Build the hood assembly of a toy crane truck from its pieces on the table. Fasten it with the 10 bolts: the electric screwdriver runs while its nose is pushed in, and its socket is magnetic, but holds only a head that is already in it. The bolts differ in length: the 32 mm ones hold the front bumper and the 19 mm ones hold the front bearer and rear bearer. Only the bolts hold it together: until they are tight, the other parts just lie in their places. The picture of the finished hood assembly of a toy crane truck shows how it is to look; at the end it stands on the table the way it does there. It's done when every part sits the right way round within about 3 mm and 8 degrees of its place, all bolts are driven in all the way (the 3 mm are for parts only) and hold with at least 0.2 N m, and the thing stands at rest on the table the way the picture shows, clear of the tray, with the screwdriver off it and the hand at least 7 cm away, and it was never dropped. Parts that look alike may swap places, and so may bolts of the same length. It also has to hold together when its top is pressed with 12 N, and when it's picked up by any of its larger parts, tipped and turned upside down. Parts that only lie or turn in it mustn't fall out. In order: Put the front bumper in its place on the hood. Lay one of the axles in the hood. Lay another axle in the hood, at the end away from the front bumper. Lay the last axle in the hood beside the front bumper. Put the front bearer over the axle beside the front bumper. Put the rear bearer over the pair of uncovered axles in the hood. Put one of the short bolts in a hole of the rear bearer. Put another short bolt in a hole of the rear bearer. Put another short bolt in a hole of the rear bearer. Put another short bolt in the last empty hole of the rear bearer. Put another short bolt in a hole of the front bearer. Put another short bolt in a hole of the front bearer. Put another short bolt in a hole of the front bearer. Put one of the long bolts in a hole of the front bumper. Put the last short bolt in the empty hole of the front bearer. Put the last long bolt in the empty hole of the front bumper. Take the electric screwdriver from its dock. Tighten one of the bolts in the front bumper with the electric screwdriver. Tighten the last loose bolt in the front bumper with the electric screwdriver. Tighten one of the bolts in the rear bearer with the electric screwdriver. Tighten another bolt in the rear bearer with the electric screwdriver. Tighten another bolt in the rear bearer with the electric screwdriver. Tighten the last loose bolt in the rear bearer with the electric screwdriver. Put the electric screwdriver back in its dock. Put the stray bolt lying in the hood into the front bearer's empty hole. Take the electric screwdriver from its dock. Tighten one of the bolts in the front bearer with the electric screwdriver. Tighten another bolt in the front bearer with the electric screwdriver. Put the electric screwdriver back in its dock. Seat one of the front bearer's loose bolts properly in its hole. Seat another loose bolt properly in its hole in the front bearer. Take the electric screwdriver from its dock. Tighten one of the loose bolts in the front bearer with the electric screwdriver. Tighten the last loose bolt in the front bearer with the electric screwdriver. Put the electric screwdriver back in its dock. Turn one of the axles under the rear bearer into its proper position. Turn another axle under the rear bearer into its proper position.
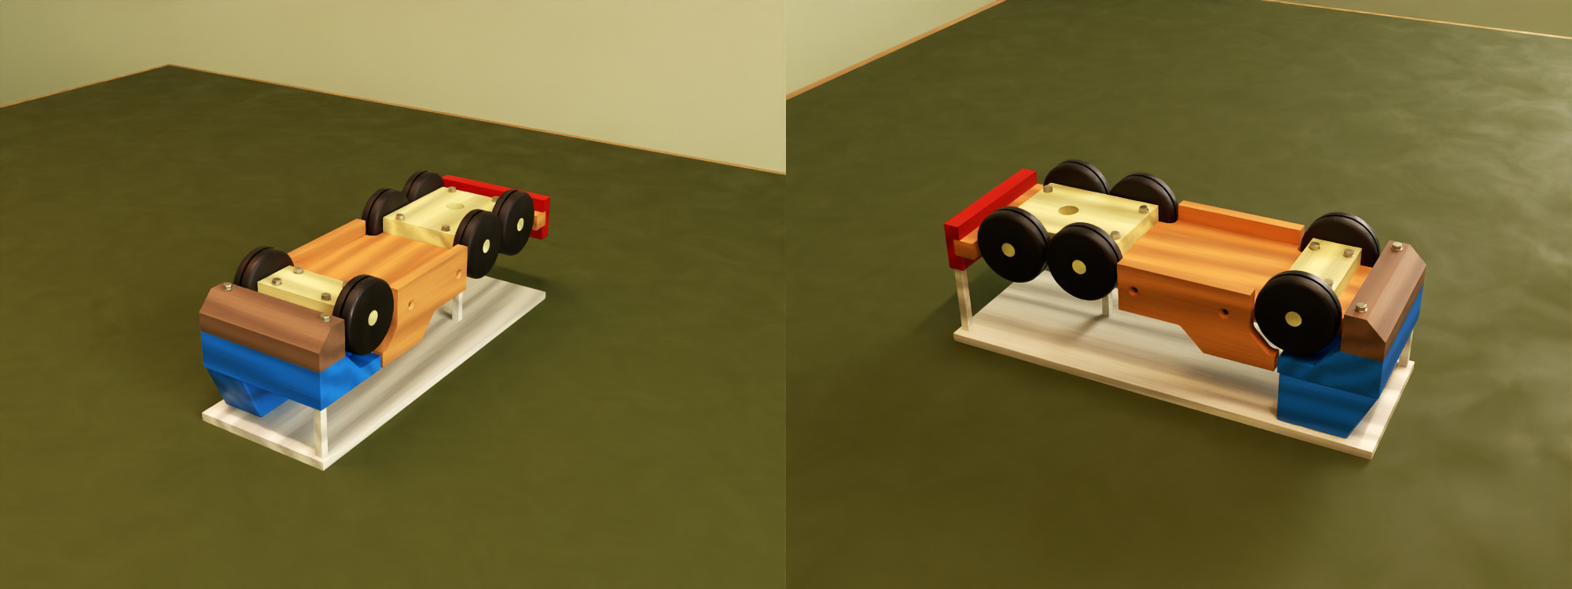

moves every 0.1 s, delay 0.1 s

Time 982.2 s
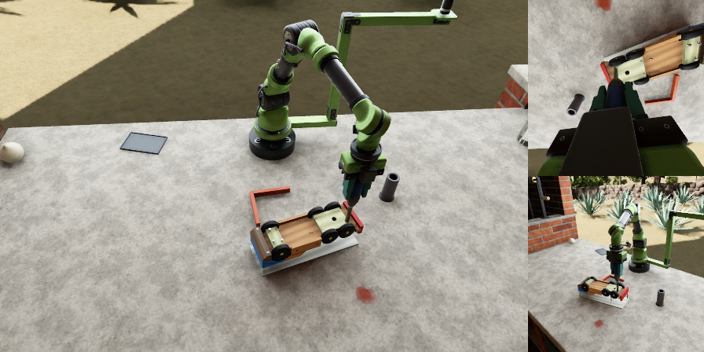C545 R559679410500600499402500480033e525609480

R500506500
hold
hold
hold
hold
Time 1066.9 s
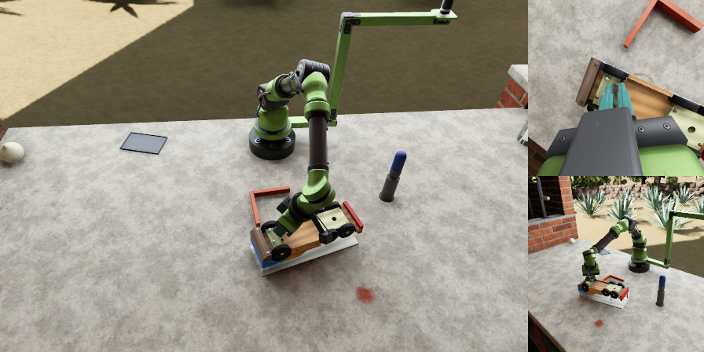C545 R513706401467592522558501581010e532625461

hold
hold
hold
hold
hold
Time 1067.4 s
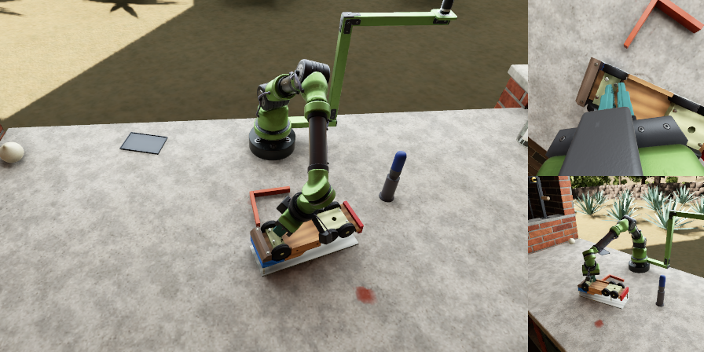C545 R513706401467592522558501581010e532625461

hold
hold
hold
hold
hold
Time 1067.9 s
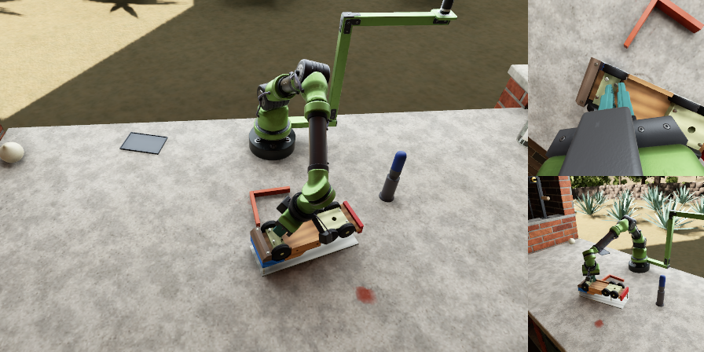C545 R513706401467592522558501581010e532625461

hold
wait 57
R500497500
R501493499
R503486499500499500500
R504478499501496499500
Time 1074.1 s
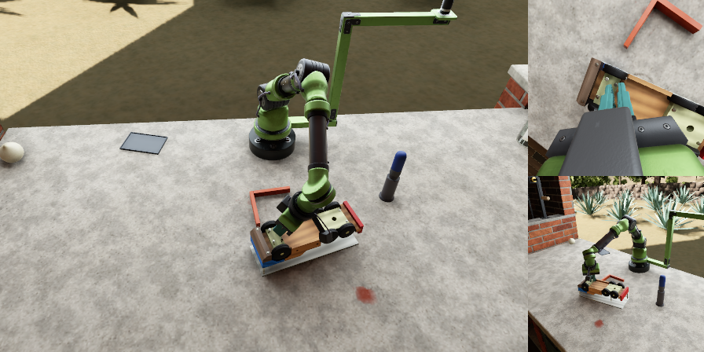C545 R513703401467592522558501581010e532625462

R508471501503488496500
R514466505505480493500
R521467508507474491500
R527471511508470490540
R532476514508469490540
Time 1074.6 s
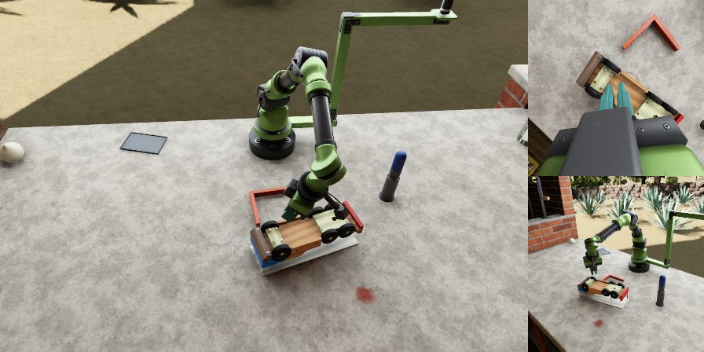C545 R520687403470593520528489595010e530617469

R535479516507469490540
R536483517506469491540
R537486518506469491540
R538489519506469491532
R538490520506469492500
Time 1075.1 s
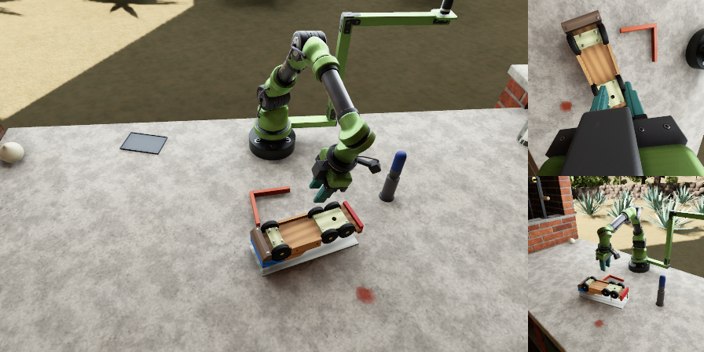C545 R539678412477596515469478592046e530611478

R539491521505469492500
R538492521504469492500
R538494522504468492500
R538495523504468493500
R538496524503468493500
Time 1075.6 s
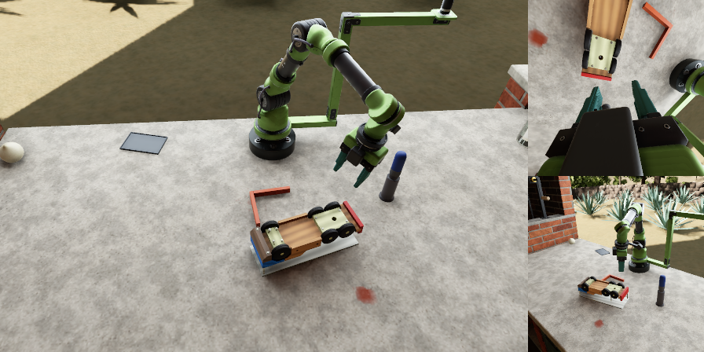C545 R560674424483598511420480556056e531608485

R537498524503468493500
R537499524503468493500
R536500525502468494500
R535501525501468494500
R534502524501468494500
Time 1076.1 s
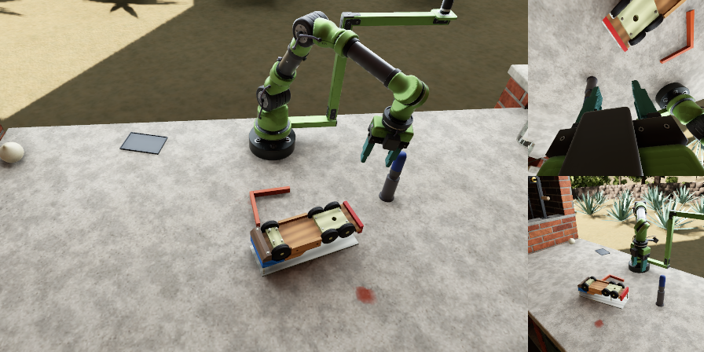C545 R580673437489599507401489500056e533607489

R533503524501468494500
R531505523500468495500
R528507522499468495500
R526508520499468495500
R520509516499471496500
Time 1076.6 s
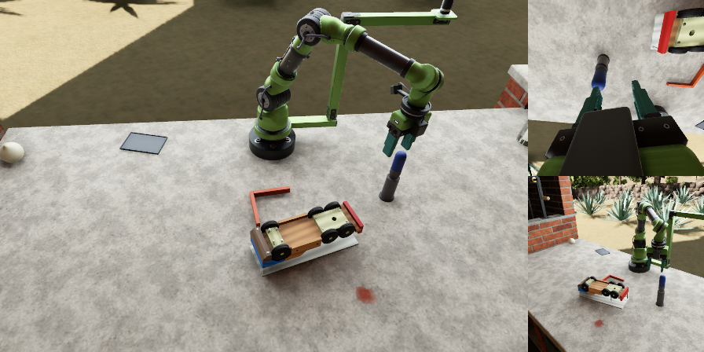C545 R595675448495600503415498448056e535607491

R514510512499475497500
R508509507499482498500
R504506503500489499500
R502503500500494499500
hold
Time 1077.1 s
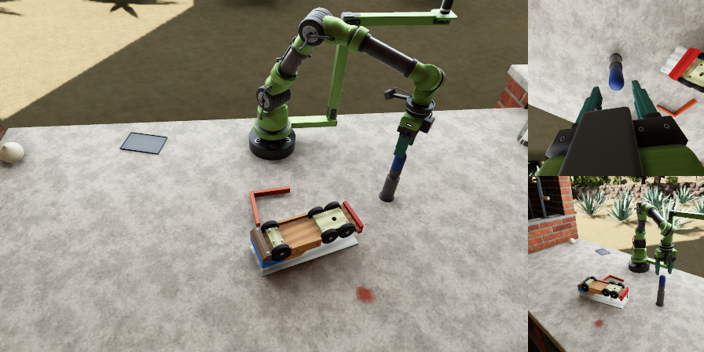C545 R602679454499600501443500418056e536607491

R500500500
hold
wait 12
R500502500
R500506500
R500512499
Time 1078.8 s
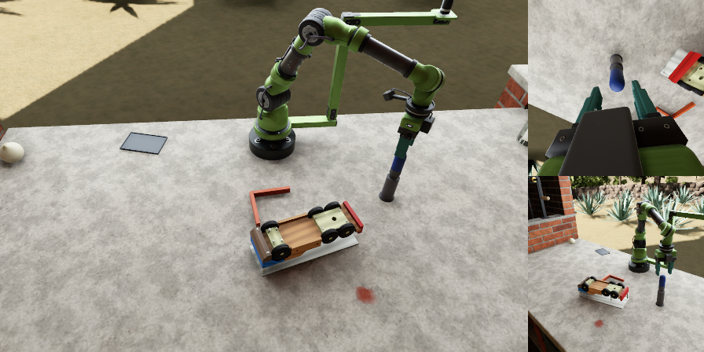C545 R602680454500600501444500417056e536607491

R500519499
R500524499
R499527500
R499527499
R500525499
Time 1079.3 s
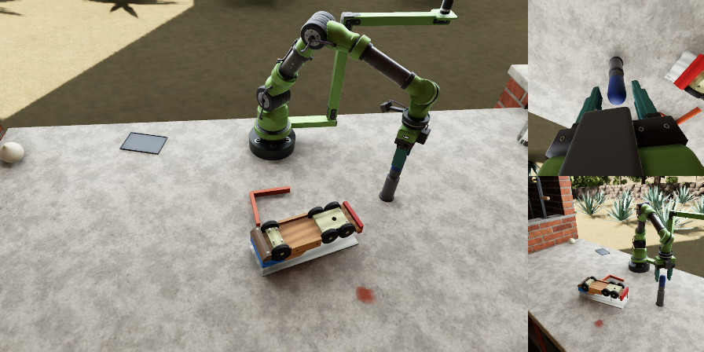C545 R602692453500600501444500417056e538609488

R500520500
R500514500
R500508500
hold
hold
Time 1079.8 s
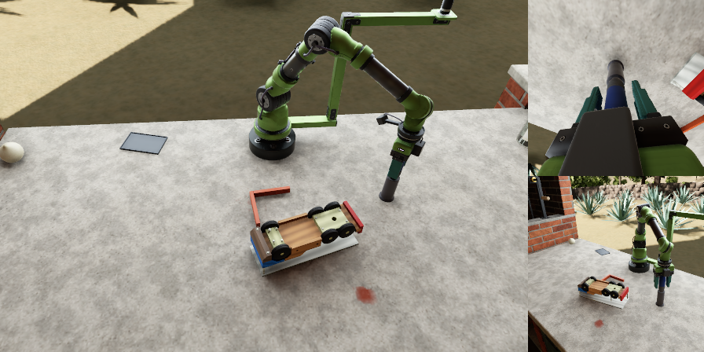C545 R602700453500600501443500417056e539611486

R500500500500500500460
R500500500500500500460
R500500500500500500460
hold
R500500500500500500460
R499500499500500500467
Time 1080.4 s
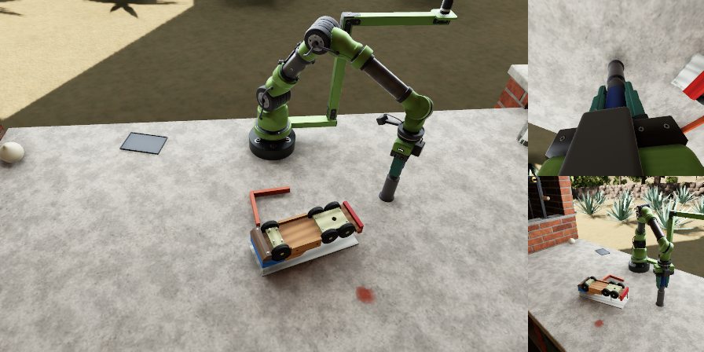C545 R602700453500600501444501417033e539611486

hold
hold
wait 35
R500498499
R499494499
R499488499
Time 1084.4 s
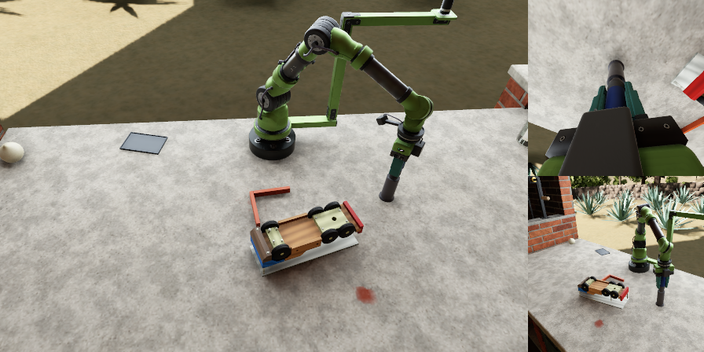C545 R602699453500600501444501417033e539610486

R500478500
R501470501
R501462501
R499459500500501500500
R497458497500503500500
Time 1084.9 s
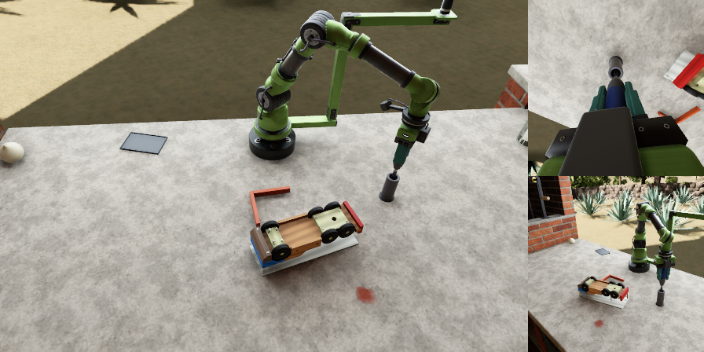C545 R602685453500600501443501418033e537608489

R490463492500505500500
R477474482500509500500
R465485474500511500500
R460492471500511500500
R459494471500510500500
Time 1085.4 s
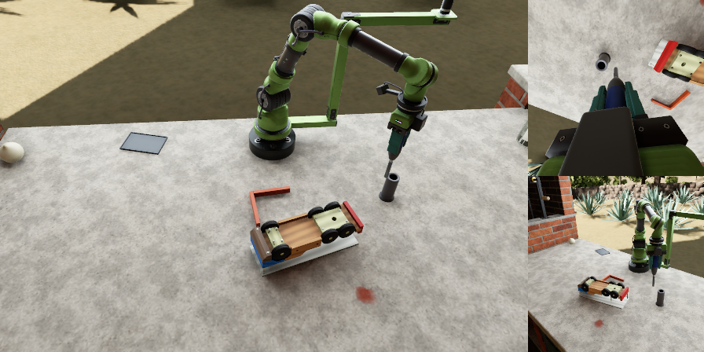C545 R588671443500600501431501428033e529604493

R458495471500510501500
R458496472500510501500
R457497472500509500500
R457497472500509500500
R457497474500509500500
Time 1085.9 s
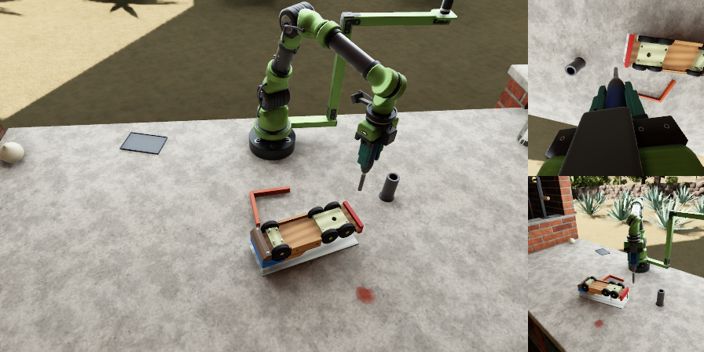C545 R565669428500600501419501441033e522603492

R457498476499509500500
R456497476499509500500
R456497476500509501500
R455497477500509501500
R455498478500509500500
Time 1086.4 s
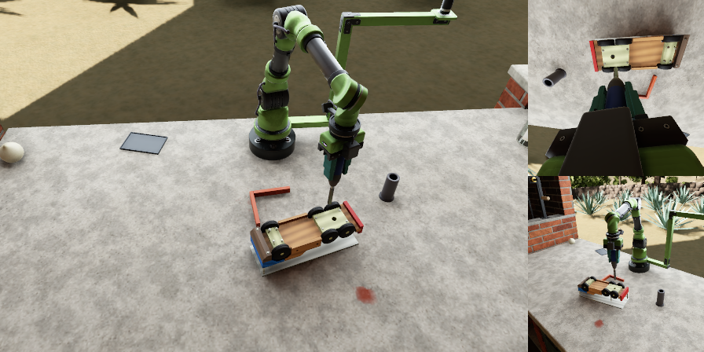C545 R544668416500600501411500454033e518603490

R454498479500509500500
R454499480500509500500
R454499482500510500500
R458499483500511500500
R464500486499511501500
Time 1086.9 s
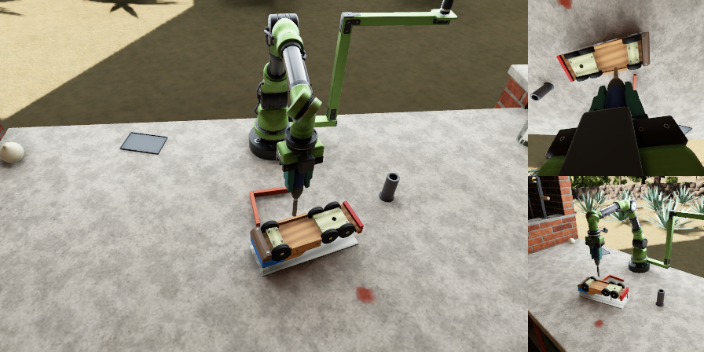C545 R520668406501600501404501471033e514605484

R474504490499509501500
R487511496500505500500
R497516499
R500515500
R500509500
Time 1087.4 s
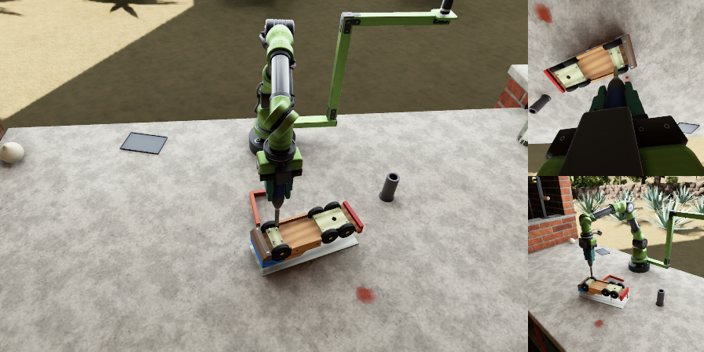C545 R511673402501600500402501481033e511607480

R500504501
hold
hold
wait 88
R500501500
R500504500
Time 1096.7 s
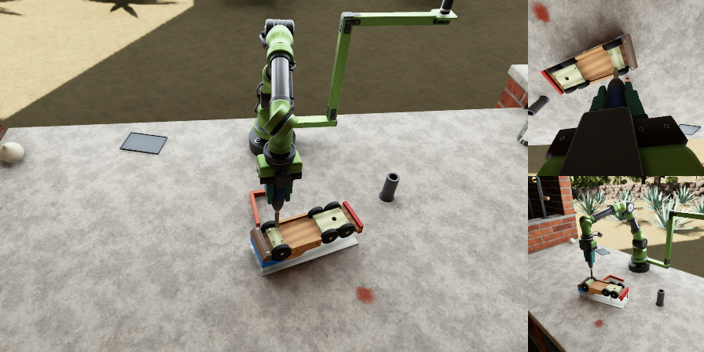C545 R511675403501600500402501481033e511607480

R500507500
R500507500
R500506500
R500507500
hold
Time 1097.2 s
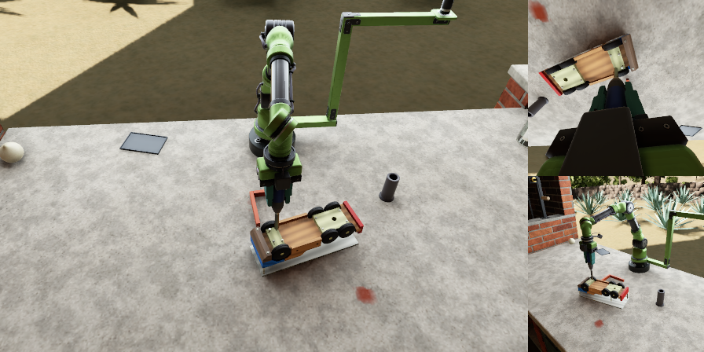C545 R510677403500600500402501481033e511608479

hold
hold
R500505500
R501505500
hold
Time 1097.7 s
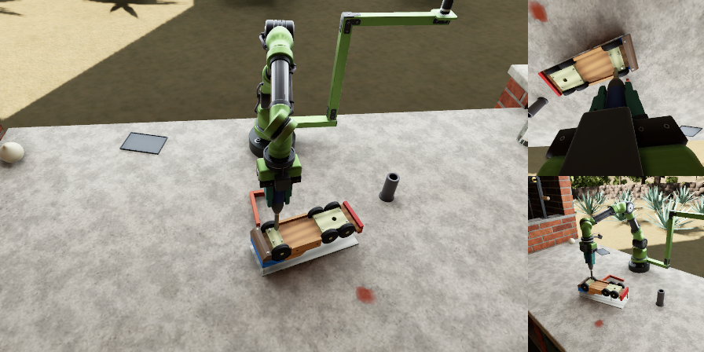C545 R510677403500600500402500481033e511608479

R500505500
R500506500
hold
hold
R501506500
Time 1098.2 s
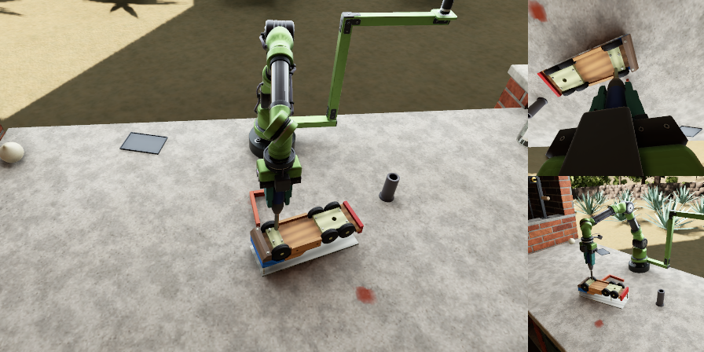C545 R510678403500600500402500481033e511608479

hold
hold
R500506500
hold
hold
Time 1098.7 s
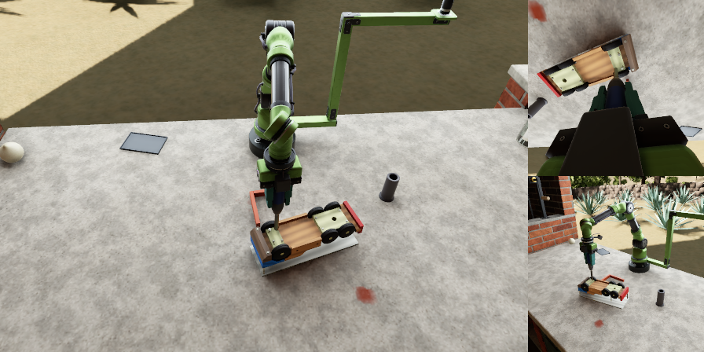C545 R511678403500600500402500481033e511608479

hold
R501506500
hold
hold
R500506500
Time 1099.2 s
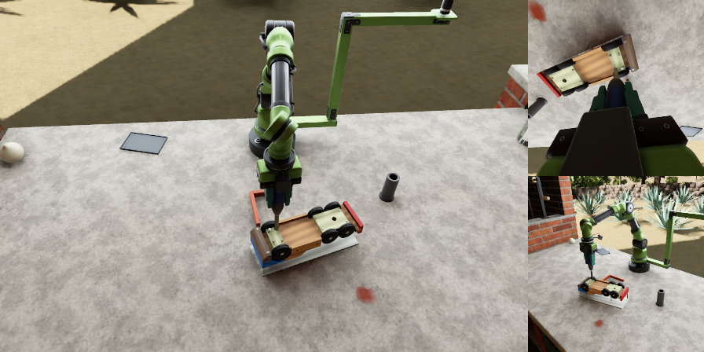C545 R511678403500600501402500481033e511608479

hold
hold
hold
R501506500
hold
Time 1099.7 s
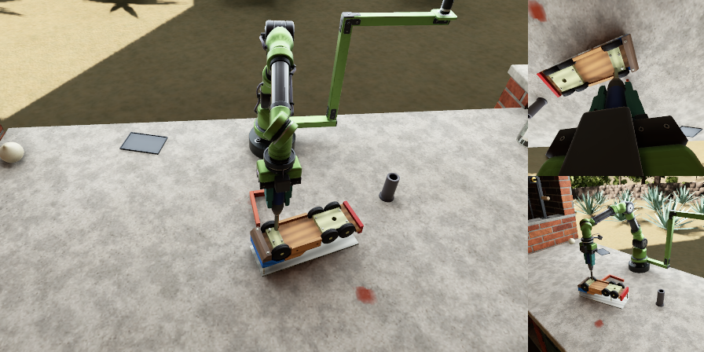C545 R510679402500600501402500481033e511608479

hold
R500506500
hold
hold
hold
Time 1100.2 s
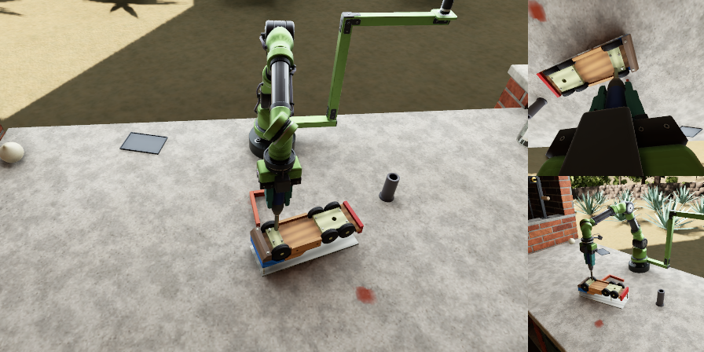C545 R510679402500600501402500481033e511608479

R500506500
hold
R501506500
hold
R500507500
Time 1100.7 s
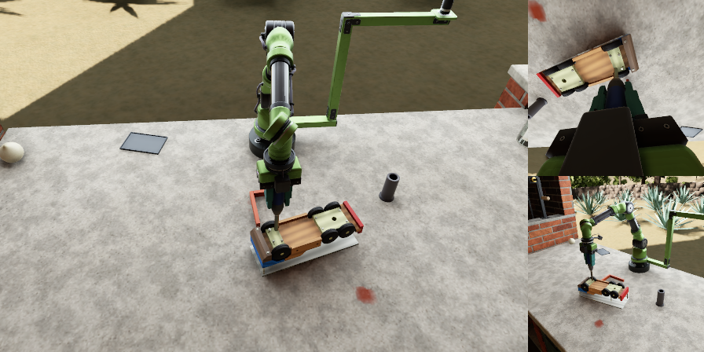C545 R511679402500600501402500481033e511608479

R500506500
hold
hold
R501506500
hold
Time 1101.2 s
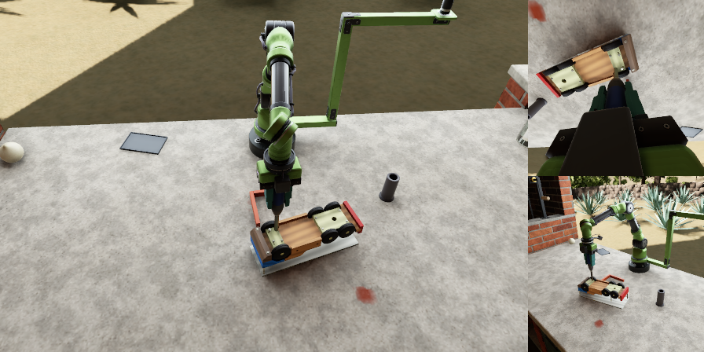C545 R510679402500600501402500481033e511608479

R500506500
R500506500
hold
hold
hold
